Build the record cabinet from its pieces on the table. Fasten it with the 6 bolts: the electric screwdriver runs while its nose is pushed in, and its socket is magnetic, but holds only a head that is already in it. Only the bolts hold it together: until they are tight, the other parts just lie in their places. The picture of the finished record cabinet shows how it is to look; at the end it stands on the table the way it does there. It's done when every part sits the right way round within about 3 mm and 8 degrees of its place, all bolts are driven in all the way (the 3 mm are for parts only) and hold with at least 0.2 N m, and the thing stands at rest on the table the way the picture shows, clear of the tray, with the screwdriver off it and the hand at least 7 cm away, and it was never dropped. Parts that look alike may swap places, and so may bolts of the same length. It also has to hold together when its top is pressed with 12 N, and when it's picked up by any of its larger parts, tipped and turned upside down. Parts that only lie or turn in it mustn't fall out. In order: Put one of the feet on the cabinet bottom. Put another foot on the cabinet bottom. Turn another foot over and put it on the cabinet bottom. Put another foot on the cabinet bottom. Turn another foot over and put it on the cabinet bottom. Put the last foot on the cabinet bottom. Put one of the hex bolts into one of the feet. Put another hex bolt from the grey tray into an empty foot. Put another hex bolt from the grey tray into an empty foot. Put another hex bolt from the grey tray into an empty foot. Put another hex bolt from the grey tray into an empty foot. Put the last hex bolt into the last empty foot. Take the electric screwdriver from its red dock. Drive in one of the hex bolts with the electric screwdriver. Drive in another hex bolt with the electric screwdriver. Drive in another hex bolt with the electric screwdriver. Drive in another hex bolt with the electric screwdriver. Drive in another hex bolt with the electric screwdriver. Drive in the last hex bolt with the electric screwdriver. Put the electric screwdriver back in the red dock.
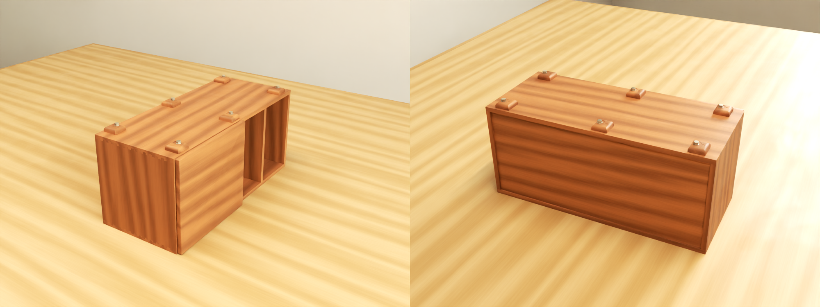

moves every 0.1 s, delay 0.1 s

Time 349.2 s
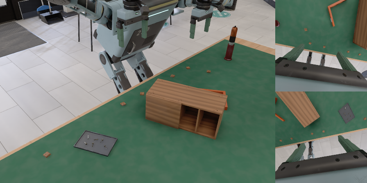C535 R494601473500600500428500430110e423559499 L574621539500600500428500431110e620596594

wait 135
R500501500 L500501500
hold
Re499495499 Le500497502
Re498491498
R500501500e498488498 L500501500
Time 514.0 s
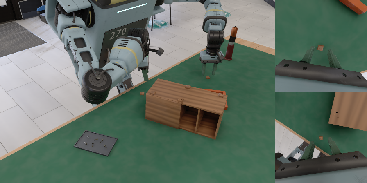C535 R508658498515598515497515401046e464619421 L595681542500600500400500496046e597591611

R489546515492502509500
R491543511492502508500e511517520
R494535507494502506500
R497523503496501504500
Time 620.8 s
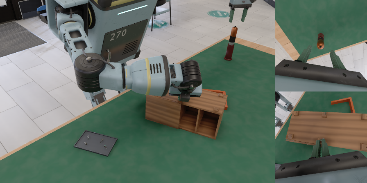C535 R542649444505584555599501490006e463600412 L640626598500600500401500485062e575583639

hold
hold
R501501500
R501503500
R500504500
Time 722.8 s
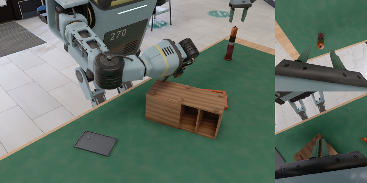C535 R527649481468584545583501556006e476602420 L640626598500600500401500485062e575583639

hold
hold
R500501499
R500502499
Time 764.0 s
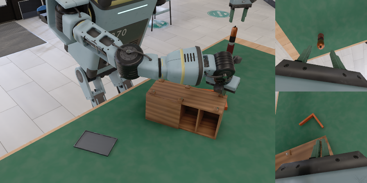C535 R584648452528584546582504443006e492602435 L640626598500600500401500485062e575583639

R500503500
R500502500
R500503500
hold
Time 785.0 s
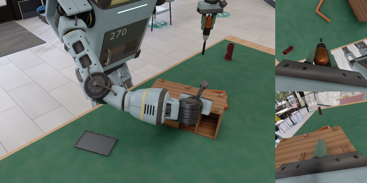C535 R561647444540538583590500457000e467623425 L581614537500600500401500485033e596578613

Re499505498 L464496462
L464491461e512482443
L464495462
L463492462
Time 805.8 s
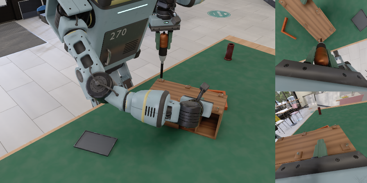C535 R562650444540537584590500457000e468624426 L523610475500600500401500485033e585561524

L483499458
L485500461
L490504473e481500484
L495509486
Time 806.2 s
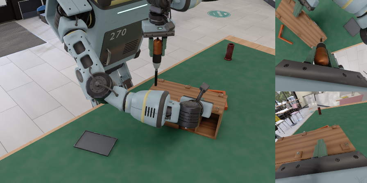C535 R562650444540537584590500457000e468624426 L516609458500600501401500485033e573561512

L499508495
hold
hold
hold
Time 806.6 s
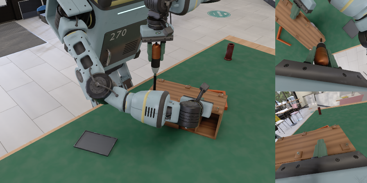C535 R562650444540537584590500457000e468624426 L516612456500600500401500485033e570562510

hold
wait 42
L500500500
L500502503
L500503505
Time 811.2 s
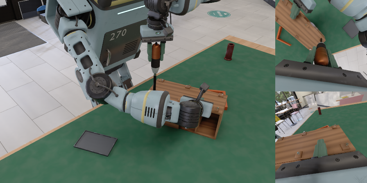C535 R562650444540537584590500457000e468624426 L515612456500600500401500485033e570562510

L500503506
L500503505
L500503503
L500502501
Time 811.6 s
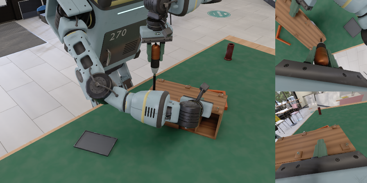C535 R562650444540537584590499457000e468624426 L515614459500600500401500485033e572563511

L500502500
L500502499
L500502499
L500501500
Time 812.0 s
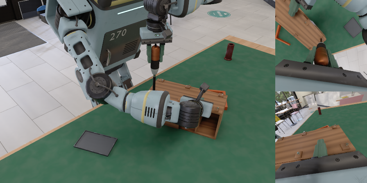C535 R562650444540537584590499457000e468624426 L515615459500600500401500485033e572564511

L500503500
L500504499
L500505499
L500505499
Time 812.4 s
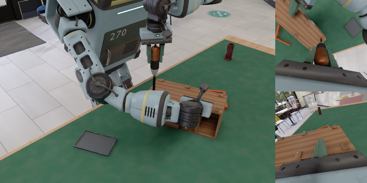C535 R562650444540537584590499457000e468624426 L515616459500600500401500485033e572564511

hold
hold
hold
hold
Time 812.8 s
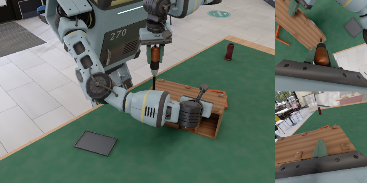C535 R562650444540537584590499457000e468624426 L515616459500600500401500485033e572564511

hold
hold
hold
hold
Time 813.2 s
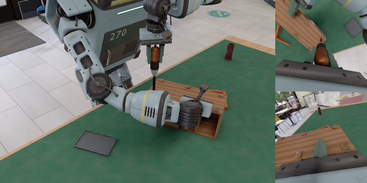C535 R562650444540537584590499457000e468624426 L515616459500600500401500484033e572564511

hold
hold
L500504499
hold
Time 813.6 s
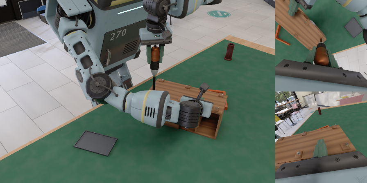C535 R562650444540537584590499457000e468624426 L515616459500600500401500484033e572564511

hold
L500504500
hold
hold
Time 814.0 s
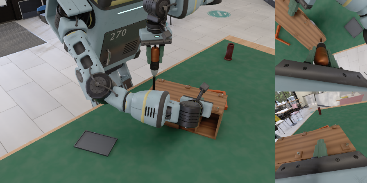C535 R562650444540537584590499457000e468624426 L515616459500600500401500484033e572564511

hold
L501504499
hold
hold
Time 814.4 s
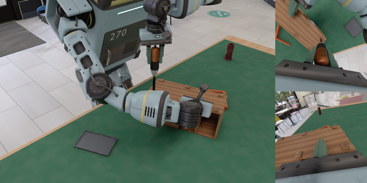C535 R562650444540537584590499457000e468624426 L515617459500600500401500485033e572564511

hold
L500504500
hold
L500504499
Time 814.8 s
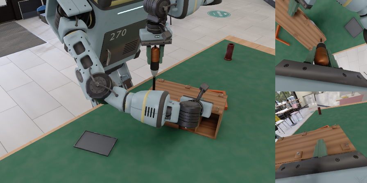C535 R562650444540537584590499457000e468624426 L515617459500600500401500484033e572565511

hold
hold
hold
hold
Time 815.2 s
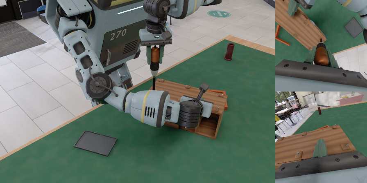C535 R562650444540537584590499457000e468624426 L515617459500600500401500484033e572565511

hold
L500504499
hold
hold
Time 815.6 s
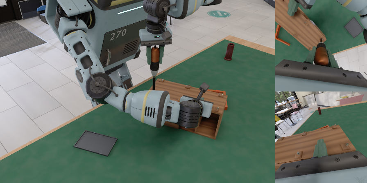C535 R562650444540537584590499457000e468624426 L515617459500600500401500484033e572565510

L500504499
hold
hold
L501504499
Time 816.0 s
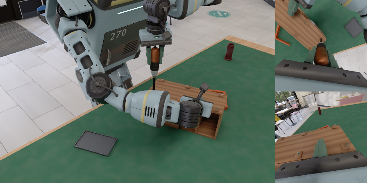C535 R562650444540537584590499457000e468624426 L515617459500600500401500484033e572565510

hold
hold
hold
L500504499
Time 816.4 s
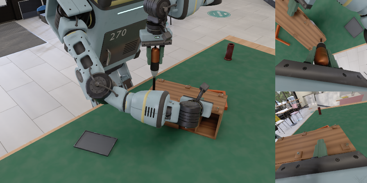C535 R562650444540537584590499457000e468624426 L515617459500600500401500485033e572565510

hold
hold
hold
hold
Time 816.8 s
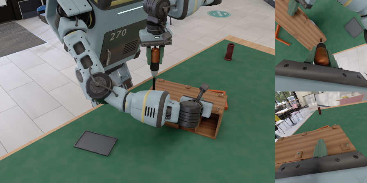C535 R562650444540537584590499457000e468624426 L515617459500600501401500484033e572565510

hold
L500504499
hold
hold
L500505499
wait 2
R500501499500500500500 L500499499500500500500
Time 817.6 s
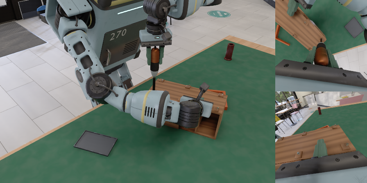C535 R562650444540537584590499457000e468624426 L515617459500600500401500484033e572565510

hold
hold
hold
hold
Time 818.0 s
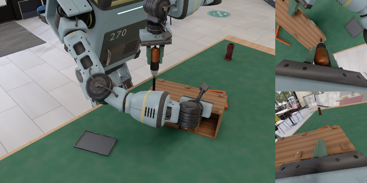C535 R562650444540537584590499457000e468624426 L515617458500600501401500484033e572565510

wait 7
L500499500
L500494500
L500484500
L504475497
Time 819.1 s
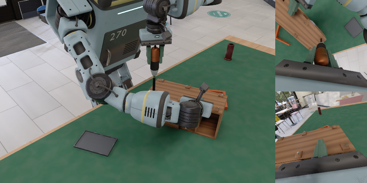C535 R562650444540537584590499457000e468624425 L515616458500600501401500484033e572564510

L519481489
L534490481
L543497477
L545500476e507503505
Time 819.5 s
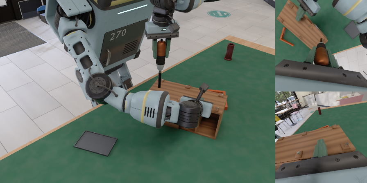C535 R562650444540537584590499457000e468624426 L522609454500600501401500484033e573562512

L543502477499500500500
L537502479
L523507486
L510511494
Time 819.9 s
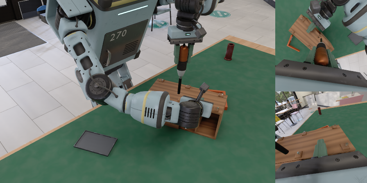C535 R562650444540537584590499457000e468625425 L541609444499600500401499484033e575564513

L501508499
L500502500
hold
hold
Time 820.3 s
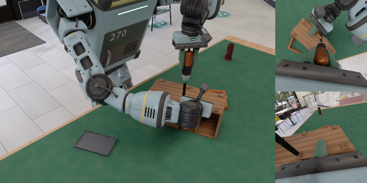C535 R562650444540537584590499457000e468625425 L543612443500600500401500485033e575566513

hold
hold
hold
hold
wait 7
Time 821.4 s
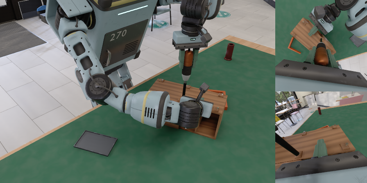C535 R562650444540537584590499457000e468625425 L543612443500600500401500484033e575566513

hold
hold
hold
hold
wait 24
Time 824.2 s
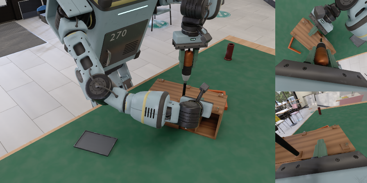C535 R562650444540537584590499457000e468625425 L543612443500600500401500484033e575566513

hold
hold
hold
hold
hold
R500502500
hold
R500503501
R500504501
R500504500
hold
hold
R500504500
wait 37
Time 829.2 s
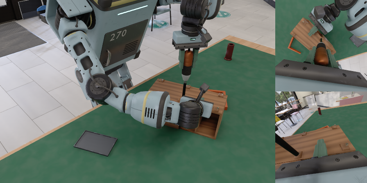C535 R562650444541536584590499457000e468625425 L543612443500600500401500484033e575566513

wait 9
L499501503
L499502506
L500502508
L500502507
L500503503
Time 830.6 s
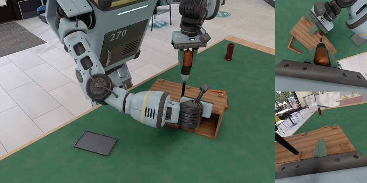C535 R562650444541536584590499457000e468625425 L543613445500600500401500484033e577567514

L500503500
L500503500
L500503500e499498500
L500503499
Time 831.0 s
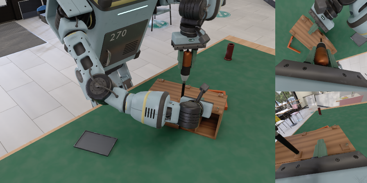C535 R562650444541536584590499457000e468625425 L543615446500600500401500484033e578568515

L501504499
L500505499
L500505500
L500506500
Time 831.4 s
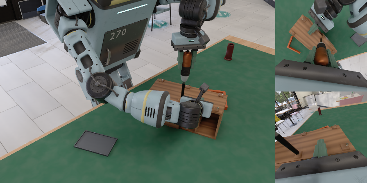C535 R562650444541536584590499457000e468624426 L543615446500600500401500484033e577567515

L500506499
L501505499
L501504499
hold
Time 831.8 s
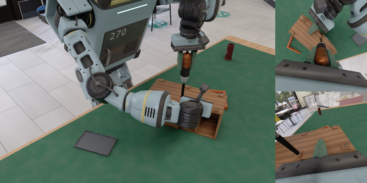C535 R562650444541536584590499457000e468624426 L542616446500600500401500484033e577568514

hold
hold
hold
hold
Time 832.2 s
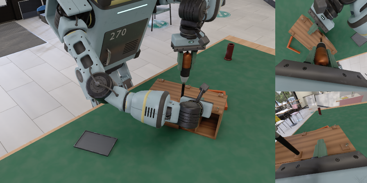C535 R562650444541536584590499457000e468624426 L543616446500600500401500484033e577568514

hold
hold
hold
L500504500
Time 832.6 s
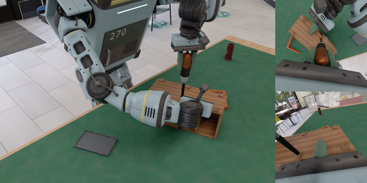C535 R562650444541536584590499457000e468624426 L543616446500600500401500484033e577568514

hold
hold
L501504499
hold
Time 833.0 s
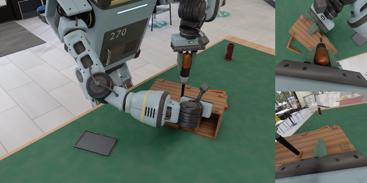C535 R562650444541536584590499457000e468624426 L542616446500600500401500484033e577568515

hold
hold
hold
hold
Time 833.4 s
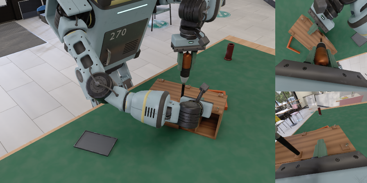C535 R562650444541536584590499457000e468624426 L543616446500600500401500484033e577568514

hold
L501504499
hold
L500504499
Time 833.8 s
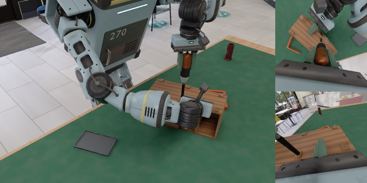C535 R562650444541536584590499457000e468624426 L543616446500600500401500484033e577568514

hold
L500504500
hold
L501504499
